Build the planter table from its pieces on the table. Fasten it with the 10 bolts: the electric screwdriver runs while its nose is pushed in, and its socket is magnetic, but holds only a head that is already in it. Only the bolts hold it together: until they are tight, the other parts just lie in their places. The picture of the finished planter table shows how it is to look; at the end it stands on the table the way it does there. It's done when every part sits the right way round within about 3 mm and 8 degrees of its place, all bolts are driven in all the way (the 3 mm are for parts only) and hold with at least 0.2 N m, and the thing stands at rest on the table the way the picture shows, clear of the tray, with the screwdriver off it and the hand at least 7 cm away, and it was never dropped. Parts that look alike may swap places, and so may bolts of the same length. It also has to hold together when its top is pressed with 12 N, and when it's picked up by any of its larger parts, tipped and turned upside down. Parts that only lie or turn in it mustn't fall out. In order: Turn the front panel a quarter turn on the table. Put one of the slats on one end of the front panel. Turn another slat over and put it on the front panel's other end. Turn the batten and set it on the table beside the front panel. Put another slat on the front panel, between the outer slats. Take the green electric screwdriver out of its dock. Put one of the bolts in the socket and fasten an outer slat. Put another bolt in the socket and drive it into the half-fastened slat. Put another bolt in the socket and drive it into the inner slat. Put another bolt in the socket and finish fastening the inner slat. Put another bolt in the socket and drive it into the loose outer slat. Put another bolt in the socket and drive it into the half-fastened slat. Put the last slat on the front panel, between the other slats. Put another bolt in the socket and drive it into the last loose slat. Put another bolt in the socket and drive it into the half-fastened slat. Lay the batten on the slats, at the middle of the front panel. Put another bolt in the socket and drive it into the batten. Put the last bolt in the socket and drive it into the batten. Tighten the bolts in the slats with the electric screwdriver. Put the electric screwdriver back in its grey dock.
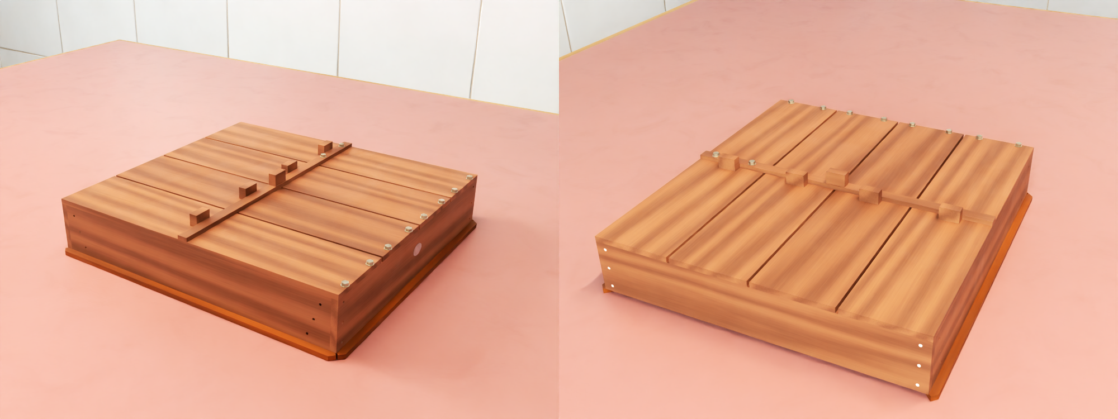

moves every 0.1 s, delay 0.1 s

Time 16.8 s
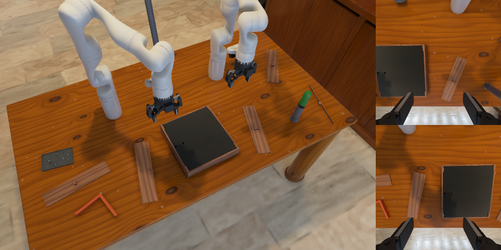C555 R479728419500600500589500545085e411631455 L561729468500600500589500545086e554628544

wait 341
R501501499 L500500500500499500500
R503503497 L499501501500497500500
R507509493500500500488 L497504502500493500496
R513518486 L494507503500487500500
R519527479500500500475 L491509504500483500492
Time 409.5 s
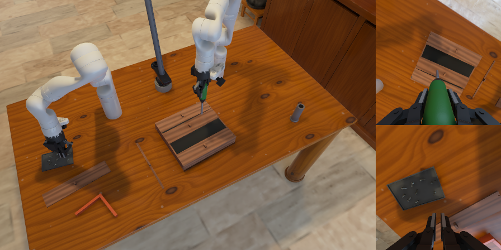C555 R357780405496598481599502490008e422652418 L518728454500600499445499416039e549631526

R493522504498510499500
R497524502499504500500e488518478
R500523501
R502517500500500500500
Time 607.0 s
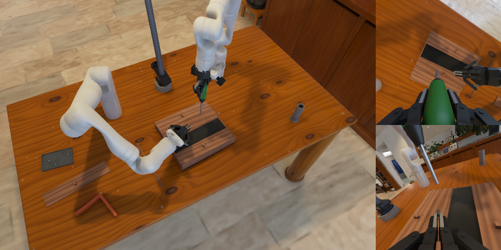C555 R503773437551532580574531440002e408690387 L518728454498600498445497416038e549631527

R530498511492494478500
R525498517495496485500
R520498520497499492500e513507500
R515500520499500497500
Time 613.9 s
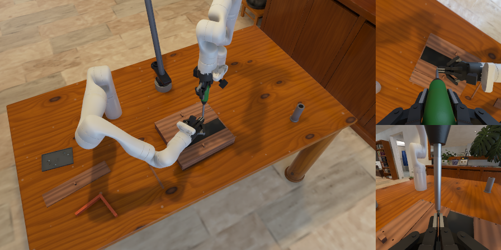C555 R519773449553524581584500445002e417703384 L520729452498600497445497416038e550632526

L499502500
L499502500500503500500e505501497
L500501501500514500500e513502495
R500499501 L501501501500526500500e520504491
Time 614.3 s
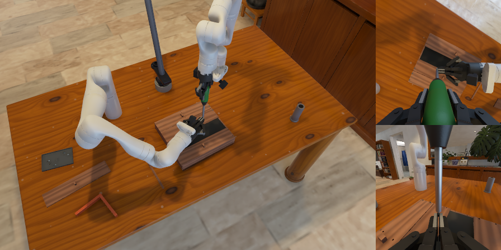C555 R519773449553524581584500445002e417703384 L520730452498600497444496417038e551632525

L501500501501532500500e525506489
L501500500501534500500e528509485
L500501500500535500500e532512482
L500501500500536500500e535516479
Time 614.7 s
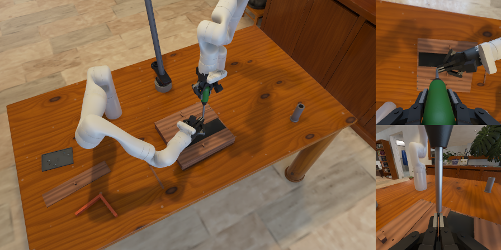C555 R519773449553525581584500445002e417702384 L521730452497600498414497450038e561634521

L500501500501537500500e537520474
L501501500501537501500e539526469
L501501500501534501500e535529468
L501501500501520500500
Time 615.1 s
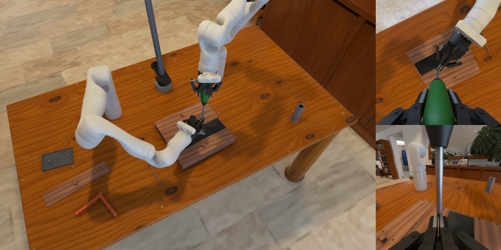C555 R519773449553525581584500446002e417702384 L521730452497600500400497503038e576642511

L500502500501503500500
L499502500500483500500e485487512
R500499499501500500500 L499501501500469500500e470475526
L499500501500463500500e462473530
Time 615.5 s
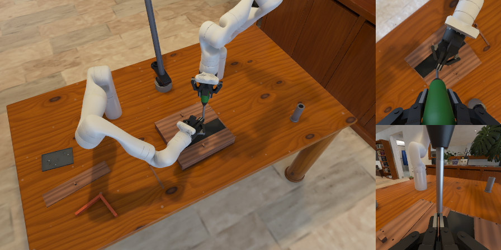C555 R519773449553525581584500445002e417703384 L521731452496600501401496510038e579645508

L500500500500463500500e462478527
L499500500500463500500e464483522
L499500500499464499500e467487519
L499500500499466499500e471490516
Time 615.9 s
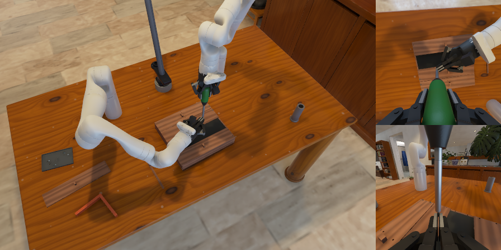C555 R519773449553524581584500446002e417703384 L521730452496600500410496456038e563635519

R500498500 L500500500499467500500e474493513
L500501500500472500500e479495509
L500501500500484500500
L500502500
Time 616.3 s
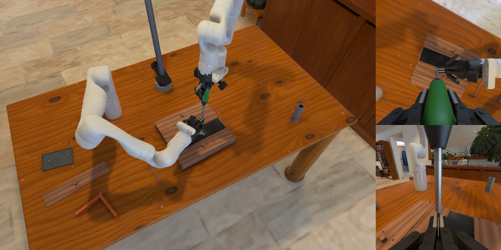C555 R519773449553524581584500445002e417703384 L521730452497600497442496419038e552632525

hold
hold
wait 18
L500500500
L500499500500502500500
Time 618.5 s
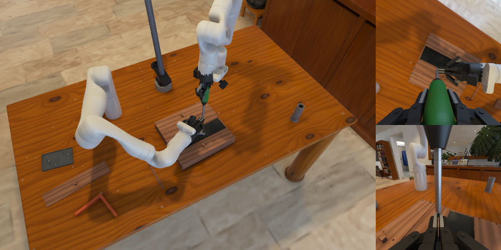C555 R519773449553524581584500446002e417703384 L520730452498600497446496416038e551632525

L500499500500513500500e508501497
L501500500500526500500e518504493
L501501500500532500500e525506489
L501500500500534500500e529508486
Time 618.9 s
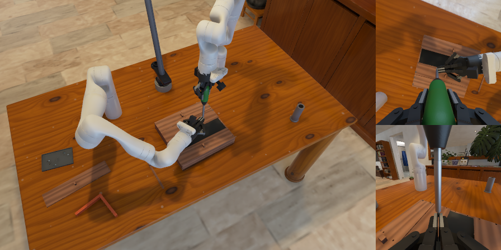C555 R519773449553524581584500446002e417703384 L520730452497600498426497433038e554632524

L501500500500536500500e531511483
L501500500500536501500e534515480
L501499500501536501500e537520475
L501499500500537500500e539525470
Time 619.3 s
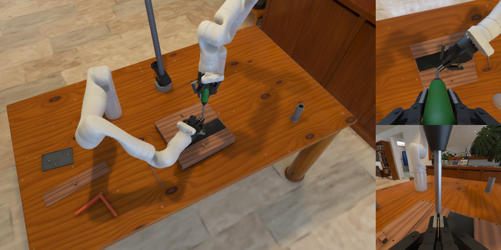C555 R519772449553524582584500446002e417702384 L521730453497600500402497481038e568637517

L501499499500535500500e536529468
L501499499501521501500
L500500499501505501500
L499500500500485500500e485487513
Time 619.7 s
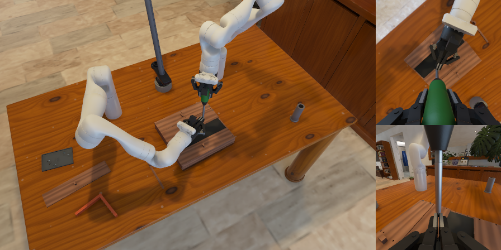C555 R519772449553524582584500446002e417702384 L522730453496600502402496520038e581647506

L498499501499470499500e469474528
L499498501499463499500e461472531
L499498500499463499500e461477528
L499499499499463500500e463482523
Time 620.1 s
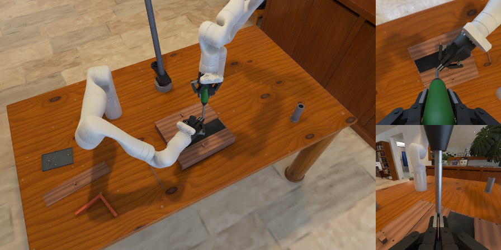C555 R519773449553524581584500445002e416703383 L521731452496600500403496477038e571639514

L499498500499464499500e465486520
L499498500499466500500e469490516
L499499500499467500500e472493513
L499499499500470500500e477495509
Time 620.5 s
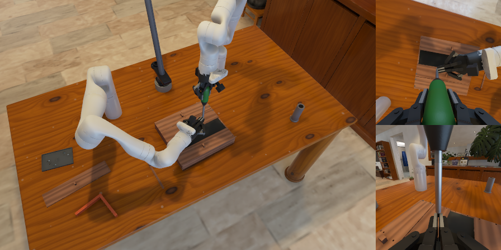C555 R519773449553524581584500445002e417703384 L521731452497600498428496430038e557633523

L499499500500483500500
L500500500500495500500
hold
hold
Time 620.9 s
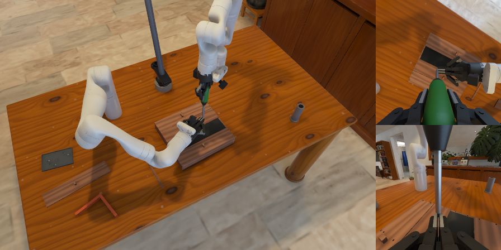C555 R519773449553524581584500446002e417703384 L520731452498600497445497416038e551632525

hold
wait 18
R500500500500500500514
R500500500500500500503
hold
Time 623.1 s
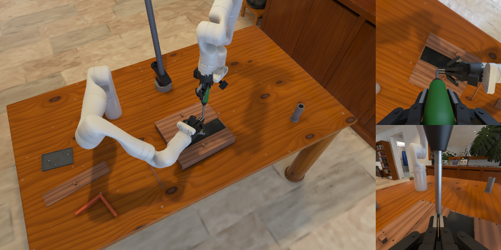C555 R519773449553524581584500446002e417703384 L520731452497600497445497417038e551632525

hold
hold
L500495500
L500491501
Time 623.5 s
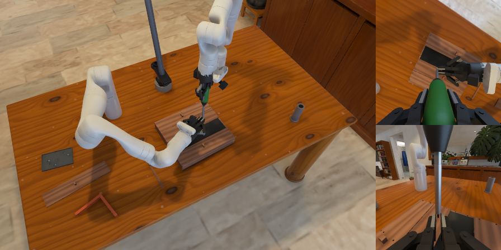C555 R519773449553524581584500446008e417703384 L520731452497600498445497417038e551632525

L500488500
L500488500
L500490500
hold
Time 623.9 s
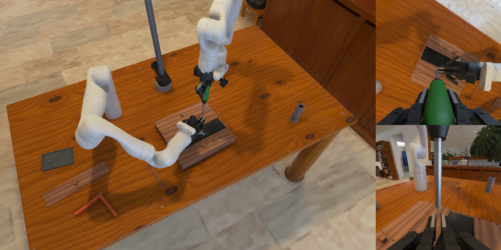C555 R519773449553524581584500446008e417703384 L521727452497600498445496417038e551631526

hold
hold
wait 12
R499500499 L501499502
R498500497 L504499504
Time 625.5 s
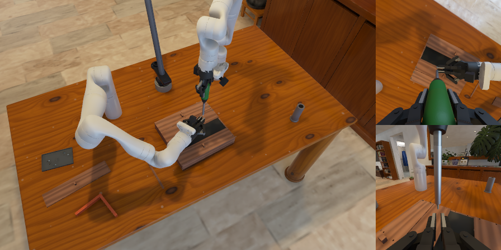C555 R519773449553524581584500446008e417703384 L520726452497600498445497417038e551631526

R495501493499501501500 L511501511
R492501490497501503505 L518505519
R489501492493502508500 L523513524
R489501497489505513511 L526521525
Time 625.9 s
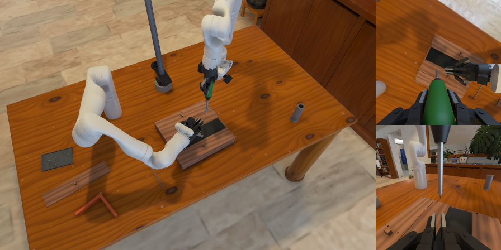C555 R517773446553529580583502444010e415700384 L526728458497600497445496417038e552630532

R489502503485507517500 L525526524
R489503507483509519506 L522526521
R490503509481511519500 L516524516500500499500
R489504509481512519504 L509520510
